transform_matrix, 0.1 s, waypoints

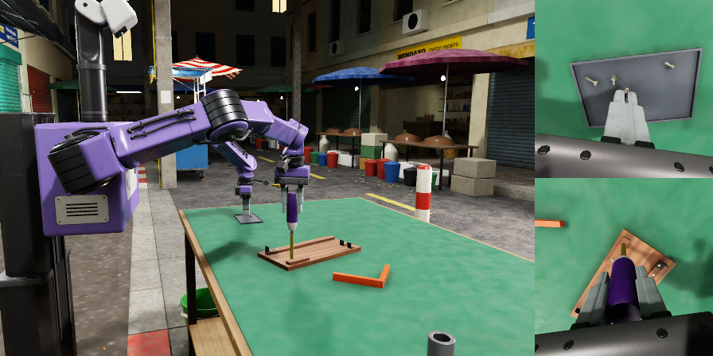R 565 14 939, 1 2 -100, -92 38 0, 31. L 520 615 787, 0 0 -100, -21 -98 0, 2. Base. Camera 269 -1093 1203, 20 97 -15, 98 -20 0
right matrix: -0.384 -0.923 0.005 0.565 -0.923 0.384 0.020 0.014 -0.020 0.003 -1.000 0.939; gripper: 0.031
left matrix: 0.978 -0.210 0.001 0.520 -0.210 -0.978 -0.004 0.615 0.002 0.004 -1.000 0.787; gripper: 0.002
base: 0.000 0.000 0.000

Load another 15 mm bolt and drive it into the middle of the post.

right matrix: -0.384 -0.923 0.005 0.564 -0.923 0.384 0.028 0.014 -0.028 0.006 -1.000 0.935; gripper: 0.022
left matrix: 0.978 -0.210 0.003 0.518 -0.210 -0.978 0.005 0.575 0.002 -0.006 -1.000 0.827; gripper: 0.000
